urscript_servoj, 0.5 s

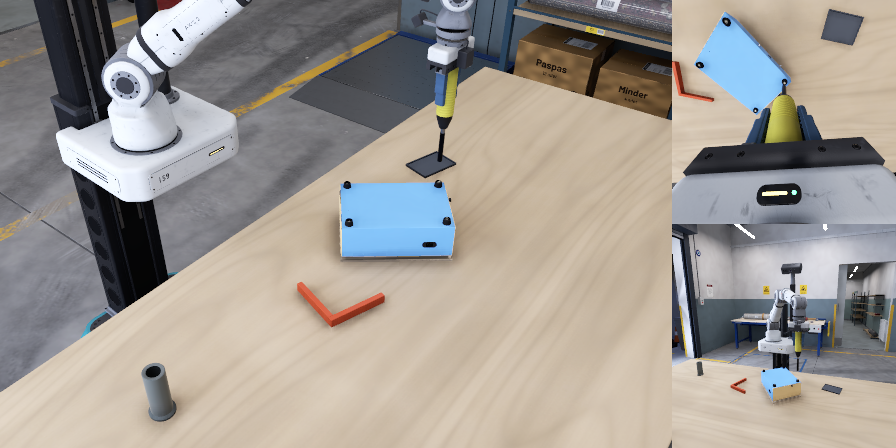R joints -35 46 56 0 78 33, 622 393 323, 0 -1 -100, -4 100 -1, 38. Torso joints 532. Base. Camera 1318 -759 978, -53 60 -60, 75 66 0
servoj([-0.6119, 0.8114, 0.9780, -0.0012, 1.3554, 0.5688])
rq_move(168)
set_torso([0.532])
set_base([0.000, 0.000, 0.0000])

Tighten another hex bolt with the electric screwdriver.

servoj([-0.6071, 0.8201, 0.9806, 0.0042, 1.3416, 0.5614])
rq_move(191)
set_base([0.000, 0.000, 0.0001])
